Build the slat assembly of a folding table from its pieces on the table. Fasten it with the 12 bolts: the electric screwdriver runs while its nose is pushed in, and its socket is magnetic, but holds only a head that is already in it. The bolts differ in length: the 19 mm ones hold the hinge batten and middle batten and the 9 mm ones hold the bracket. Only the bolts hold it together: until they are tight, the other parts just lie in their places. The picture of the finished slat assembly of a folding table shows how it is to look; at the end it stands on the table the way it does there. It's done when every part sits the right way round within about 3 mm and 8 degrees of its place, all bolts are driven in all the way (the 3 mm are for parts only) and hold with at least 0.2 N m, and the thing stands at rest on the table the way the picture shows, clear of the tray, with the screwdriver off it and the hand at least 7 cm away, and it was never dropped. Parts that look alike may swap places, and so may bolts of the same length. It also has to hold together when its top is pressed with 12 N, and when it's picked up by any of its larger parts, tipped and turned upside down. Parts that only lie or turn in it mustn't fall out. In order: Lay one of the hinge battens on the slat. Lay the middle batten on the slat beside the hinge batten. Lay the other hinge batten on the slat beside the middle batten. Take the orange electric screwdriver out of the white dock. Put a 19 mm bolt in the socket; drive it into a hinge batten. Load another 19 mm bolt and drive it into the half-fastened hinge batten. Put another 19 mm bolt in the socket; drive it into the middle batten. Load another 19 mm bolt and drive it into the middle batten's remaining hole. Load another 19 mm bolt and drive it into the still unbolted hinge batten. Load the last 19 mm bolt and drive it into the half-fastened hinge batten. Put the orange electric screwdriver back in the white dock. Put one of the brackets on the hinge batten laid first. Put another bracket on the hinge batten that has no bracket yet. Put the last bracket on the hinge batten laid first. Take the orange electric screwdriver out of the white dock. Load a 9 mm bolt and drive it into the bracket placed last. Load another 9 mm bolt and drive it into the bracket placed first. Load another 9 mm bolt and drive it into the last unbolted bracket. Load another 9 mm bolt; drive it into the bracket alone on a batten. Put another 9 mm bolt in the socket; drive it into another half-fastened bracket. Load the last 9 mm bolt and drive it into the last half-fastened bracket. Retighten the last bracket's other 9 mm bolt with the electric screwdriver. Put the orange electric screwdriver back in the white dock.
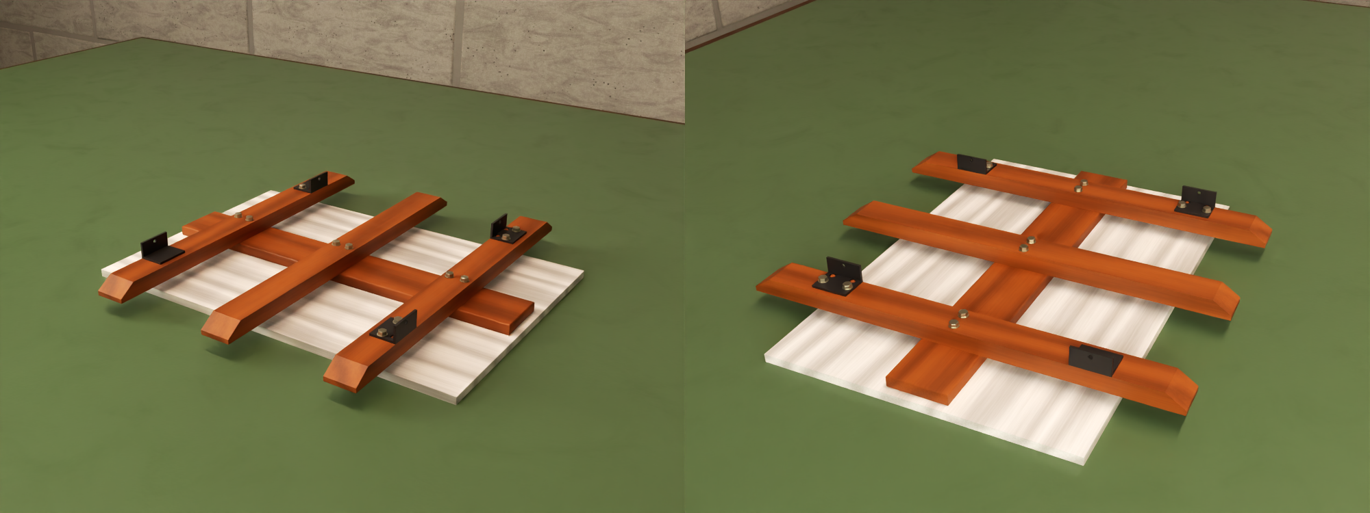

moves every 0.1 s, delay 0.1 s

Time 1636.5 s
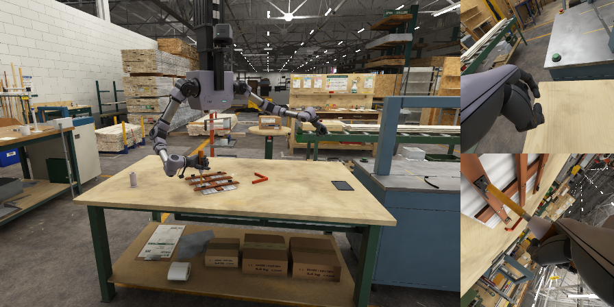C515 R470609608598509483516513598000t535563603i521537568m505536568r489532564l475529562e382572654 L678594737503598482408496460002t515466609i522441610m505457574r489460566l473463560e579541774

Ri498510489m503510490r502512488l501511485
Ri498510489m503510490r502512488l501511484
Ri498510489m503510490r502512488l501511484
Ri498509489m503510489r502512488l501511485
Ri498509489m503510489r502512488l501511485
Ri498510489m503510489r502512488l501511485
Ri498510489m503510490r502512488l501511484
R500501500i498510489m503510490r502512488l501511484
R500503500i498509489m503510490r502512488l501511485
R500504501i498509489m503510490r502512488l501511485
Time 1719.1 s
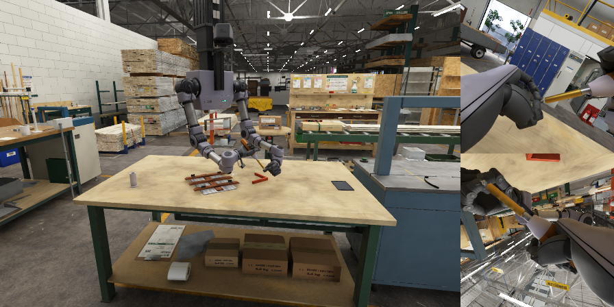C515 R542582621584446507517539591000t535563603i521537568m505536568r489532564l475529562e447582655 L550619608422528443451531582000t516459608i521449609m505457569r488458561l473461555e533581714

Ri498509489m504510489r503512488l501511484
Ri498510489m504510490r503512488l501511484 L501500500501500500500
R501500502497497502500i498510489m504510490r503512488l501511485 L501500500505501500500
R502500504495494504500i498510489m504510490r503512488l501511485 L503501501510502499500
R503500504494493504500i498509489m504510490r503512488l501511484 L504501500512502498500
R504500504494493504500i498509489m504510490r503512488l501511484 L504500500512502498500
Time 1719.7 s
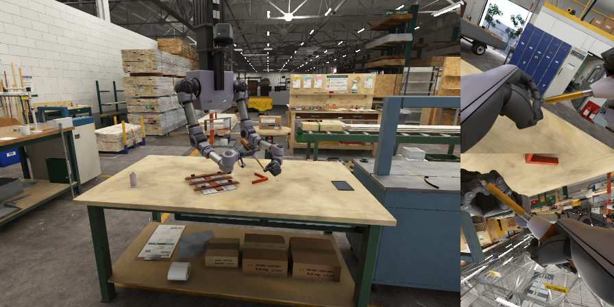C515 R542582622584448512513542590000t535563603i521537568m505536568r489532564l475529562e448581654 L551620609422532446452525584000t516459608i521449609m505457569r488458561l473461555e532581714

Ri498509488m504510490r503512488l501511484 L501500499508501498500
R501500501498498502500i498510489m504510489r503512488l501511484
Ri498510489m504510489r503512488l501511484 L499501500
R500499500i498510489m504510490r503512488l501511485
Ri498510489m504510490r503512488l501511485 L501500500
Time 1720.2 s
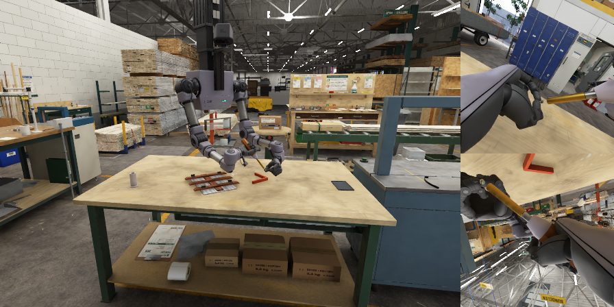C515 R543582624585451521506547588000t535563603i521537568m505536568r489532564l475529562e449581651 L552620609422540452454516587000t516459608i521449609m505457569r488458561l473461555e530581713

Ri498510489m504510490r503512488l501511484
Ri498510489m504510490r503512488l501511484 Lt502497499
Ri498510489m504510489r503512488l501511484
Ri498510489m504510489r503512488l501511484
Ri498510489m504510490r503512488l501511484
Ri498510489m504510490r503512488l501511485
Ri498510489m504510490r503512488l501511485
Ri498510489m504510490r503512488l501511484
Ri498510489m504510489r503512488l501511484
Ri498510489m504510489r503512488l501511484
Ri498510489m504510490r503512488l501511484
Ri498510489m504510490r503512488l501511485
Ri498510489m504510490r503512488l501511485
Ri498510489m504510490r503512488l501511484
Ri498510489m504510489r503512488l501511484
Ri498510489m504510489r503512488l501511484
Ri498510489m504510489r503512488l501511484
Ri498510489m504510490r503512488l501511484
Ri498510489m504510490r503512488l501511485
Ri498510489m504510490r503512488l501511485
Ri498510489m504510490r503512488l501511484
Ri498510489m504510490r503512488l501511484
Ri498510489m504510490r503512488l501511484
Ri498510489m504510489r503512488l501511484
Ri498510489m504510489r503512488l501511484
Ri498510489m504510489r503512488l501511484
Ri498510489m504510490r503512488l501511485
Ri498510489m504510490r503512488l501511485
Ri498510489m504510490r503512488l501511484
Ri498510489m504510490r503512488l501511484
Ri498510489m504510490r503512488l501511484
Ri498510489m504510490r503512488l501511484
Ri498510489m504510489r503512488l501511484
Ri498510489m504510489r503512488l501511485
Ri498510489m504510489r503512488l501511485
Ri498510489m504510490r503512488l501511484
Ri498510489m504510490r503512488l501511484
Ri498510489m504510490r503512488l501511484
R500499499501502500500i498510489m504510490r503512488l501511484 L500500500497501500500
R501497496506508497500i498510489m504510490r503512488l501511484 L499499500489503500500
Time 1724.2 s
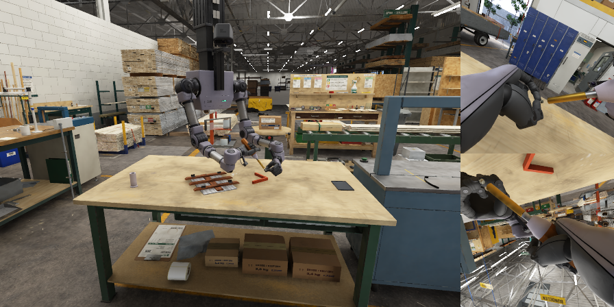C515 R543582624585451521506547588000t535563603i521537568m505536568r489532564l475529562e449581651 L552620609422540452454516587000t516459608i521449609m505457569r488458561l473461555e530581713

R501497494508511496500i498510489m504510490r503512488l501511485 L498498500482504499500
R500498497506507498500i498510489m504510489r503512488l501511485 L499496500480503498500
Ri498510489m504510489r503512488l501511484 L500497499482502499500
R500499499i498510489m504510489r503512488l501511484 L500497499
Ri498510489m504510490r503512488l501511484 L501499500497501500500
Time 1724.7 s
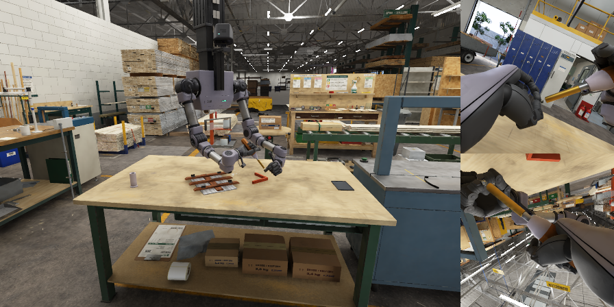C515 R543581622584447507517539590000t535563603i521537568m505536568r489532564l475529562e448582655 L551619608420528447459540582000t516459608i521449609m505457569r488458561l473461555e538578710

Ri498510489m504510490r503512488l501511484 L500500501
Ri498510489m504510490r503512488l501511485 L500500500
Ri498510489m504510490r503512488l501511485
Ri498510489m504510490r503512488l501511484
Ri498510489m504510490r503512488l501511484
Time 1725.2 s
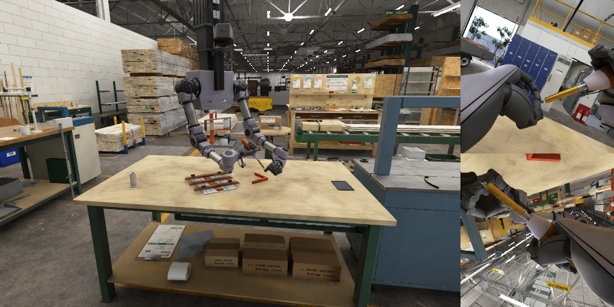C515 R543581622584447507517539590000t535563603i521537568m505536568r489532564l475529562e448582655 L551618608420526447460542581000t516459608i521449609m505457569r488458561l473461555e539578709

Ri498510489m504510489r503512488l501511484
Ri498510489m504510489r503512488l501511484
Ri498510489m504510489r503512488l501511484
Ri498510489m504510490r503512488l501511485
Ri498510489m504510490r503512488l501511485 L498498501
Ri498510489m504510490r503512488l501511484 L496497502
Ri498510489m504510490r503512488l501511484 L497497502500499500500
Ri498510489m504510490r503512488l501511484
Ri498510489m504510490r503512488l501511484 L500499499
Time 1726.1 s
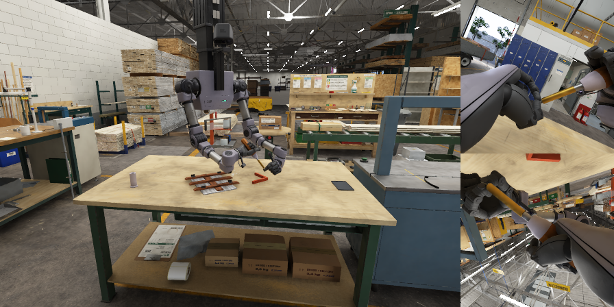C515 R543581622584447507517539590000t535563603i521537568m505536568r489532564l475529562e448582655 L550617609420526446459542581000t516459608i521449609m505457569r488458561l473461555e538579711

Ri498510489m504510489r503512488l501511485 L500498498
Ri498510489m504510489r503512488l501511485 L499499499504499503500
Ri498510489m504510489r503512488l501511484 L499501501510496507500
Ri498510489m504510490r503512488l501511484 L499502502513494510500
Ri498510489m504510490r503512488l501511484 L498501502513494511500
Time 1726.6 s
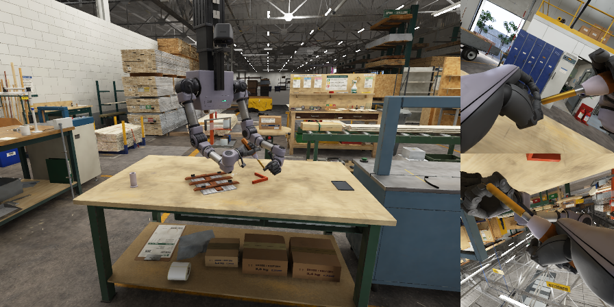C515 R543581622584447507517539590000t535563603i521537568m505536568r489532564l475529562e448582655 L550617609420526445453529583000t516459608i521449609m505457569r488458561l473461555e533581714

Ri498510489m504510490r503512488l501511484 L499500501509496508500t501497499
Ri498510489m504510490r503512488l501511484 L500500500
Ri498510489m504510490r503512488l501511485 L501501499
Ri498510489m504510490r503512488l501511485 L502502499
Ri498510489m504510490r503512488l501511484 L503503498
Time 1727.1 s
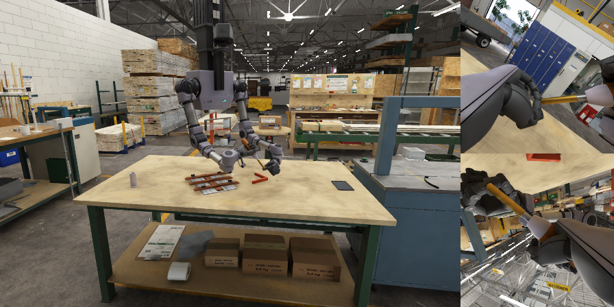C515 R543582622584447507517540590000t535563603i521537568m505536568r489532564l475529562e448582655 L549618609420524445448519583000t516459608i521449609m505457569r488458561l473461555e530582716

Ri498510489m504510489r503512488l501511484 L503504499
Ri498510489m504510489r503512488l501511484 L503503499t500496498i500502499
Ri498510489m504510490r503512488l501511484 L502503499i500502499
Ri498510489m504510490r503512488l501511484 L502503499t500496498m500500499
Ri498510489m504510490r503512488l501511485 Lt500496498i500504498
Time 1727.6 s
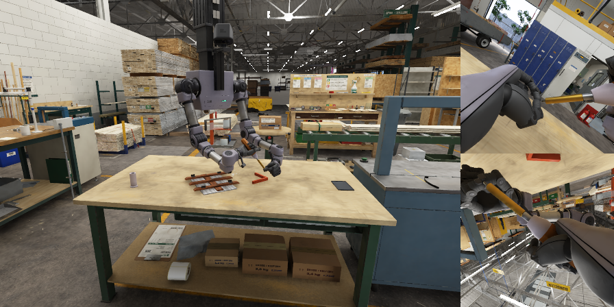C515 R543581622584447507517539590000t535563603i521537568m505536568r489532564l475529562e448582655 L551619609420524445448519583000t516458607i521450608m505457569r488458561l473461555e532581715

Ri498510489m504510490r503512488l501511485 L500500500500499500500t500495498m500499498r500500499l500500499
Ri498510489m504510490r503512488l501511484 Li500505497m500499498r500500498
Ri498510489m504510489r503512488l501511484 Lt501494497i500506497l500500498
Ri498510489m504510489r503512488l501511484 Lt501493496i499507496m500500498r500500498
Ri498510489m504510490r503512488l501511484 Lm500500498r500499498l500499499
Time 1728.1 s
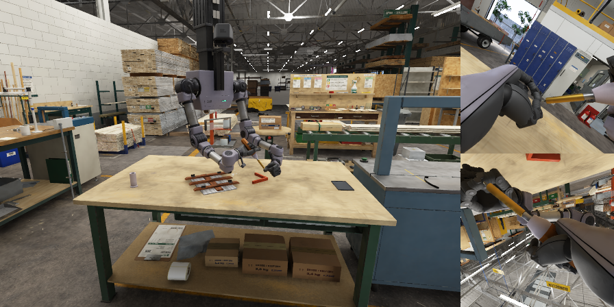C515 R543581622584447507517539590000t535563603i521537568m505536568r489532564l475529562e448582655 L551620609421524444447519583000t516457608i521450609m505456566r488458559l473461553e532581715

Ri498510489m504510490r503512488l501511484 Lt501491496i499508495m500500498l500499499
Ri498510489m504510490r503512488l501511485 Lm500499498l500499499
Ri498510489m504510490r503512488l501511485 Lt502491495r500500499
Ri498510489m504510490r503512488l501511484 Lt502492496l500500499
Ri498510489m504510489r503512488l501511484
Ri498510489m504510489r503512488l501511484
Ri498510489m504510489r503512488l501511484
Ri498510489m504510490r503512488l501511484 Lt502493496i500507495m500501500
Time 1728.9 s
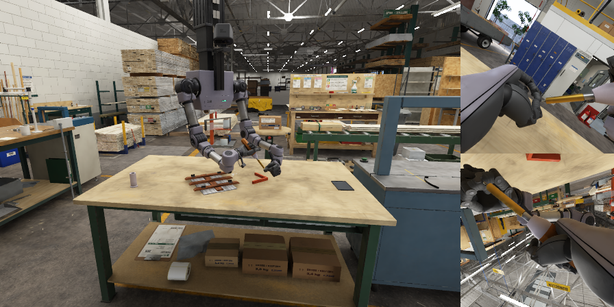C515 R543581622584447507517539590000t535563603i521537568m505536568r489532564l475529562e448582655 L551619609421524444447519583000t515456608i521450609m505455563r488458556l472460551e532581715

Ri498510489m504510490r503512488l501511485 Lm500501501r500500501l500500501
Ri498510489m504510490r503512488l501511485
Ri498510489m504510490r503512488l501511484
Ri498509489m504510490r503512488l501511484
Ri498510489m504510490r503512488l501511484
Ri498510489m504510490r503512488l501511484
Ri498510489m504510489r503512488l501511484
Ri498510489m504510489r503512488l501511485
Ri498510489m504510490r503512488l501511485
Ri498510489m504510490r503512488l501511484
Ri498510489m504510490r503512488l501511484
Ri498510489m504510490r503512488l501511484
Ri498510489m504510490r503512488l501511484
Ri498510489m504510489r503512488l501511484
Ri498510489m504510489r503512488l501511485
Ri498510489m504510490r503512488l501511485
Ri498510489m504510490r503512488l501511484
Ri498509489m504510490r503512488l501511484
Ri498509489m504510490r503512488l501511484
Ri498510489m504510490r503512488l501511484
Ri498510489m504510489r503512488l501511484
Ri498510489m504510489r503512488l501511485
Ri498510489m504510490r503512488l501511485
Ri498510489m504510490r503512488l501511484
Ri498510489m504510490r503512488l501511484
Ri498510489m504510490r503512488l501511484
Ri498510489m504510490r503512488l501511484
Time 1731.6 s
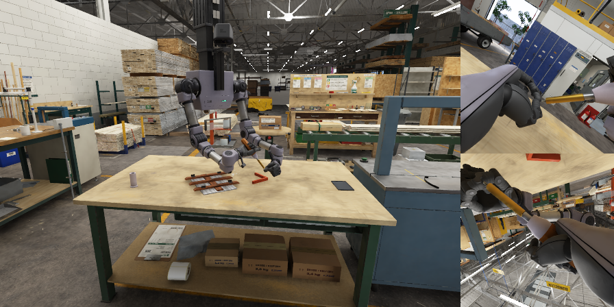C515 R543581622584447507517539590000t535563603i521537568m505536568r489532564l475529562e448582655 L551619609421524444447519583000t515456608i521450609m505456564r488458557l472460552e532581715

Ri498510489m504510489r503512488l501511484
Ri498510489m504510489r503512488l501511485
Ri498510489m504510490r503512488l501511485
Ri498510489m504510490r503512488l501511484 Lt501495497i499506496m500500501r500500501
Ri498509489m504510490r503512488l501511484 Lt501501499i500499499m500501505r500501504l500501503
Ri498509489m504510490r503512488l501511484 Lt501507500i501493500m500501508r500501505l500501505
Ri498510489m504510490r503512488l501511484 Lt500509501i501491501m500501508r500501506
Ri498510489m504510490r503512488l501511485 Lm500500505r500501505l500501504
Ri498510489m504510489r503512488l501511485 Ll500501503
Ri498510489m504510489r503512488l501511484 Li500499500r500501502
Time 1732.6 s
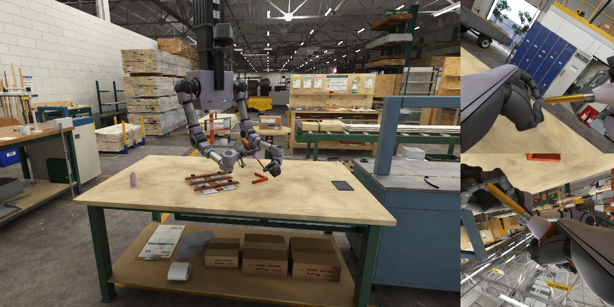C515 R543581622584447507517539590000t535563603i521537568m505536568r489532564l475529562e448582655 L551619609421524444447519583000t515464608i522442610m505457573r489459564l473461557e532581715

Ri498509489m504510489r503512488l501511484
R497493502i498510489m504510490r503512488l501511484 L507500504501500499500
R490485506i498510489m504510490r503512488l501511484 L517500510503499497500
R481489509503501505500i498510489m504510490r503512488l501511485 L526498521508497492500
R472504511508503513500i498510489m504510490r503512488l501511485 L528494532514495487500
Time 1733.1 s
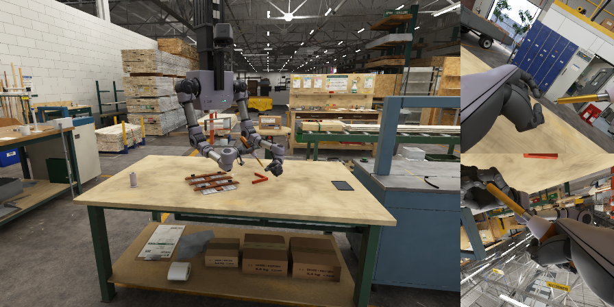C515 R540578623584447507517539590000t535563603i521537568m505536568r489532564l475529562e446582657 L555620611422528444447519583002t515466609i522441610m505457574r489460566l473462559e533581716

R467519511512505519500i498510489m504510490r503512488l501511484 L529491541518494483500
R469526511514505522500i498509489m504510490r503512488l501511484 L528489542519493483500
R473529509514505523500i498509489m504510489r503512488l501511484 L530489540519493482500
R474531508514506524500i498510489m504510489r503512488l501511484 L530488540519493482500
R474533508514506522500i498510489m504510489r503512488l501511484 L529490540519493482500
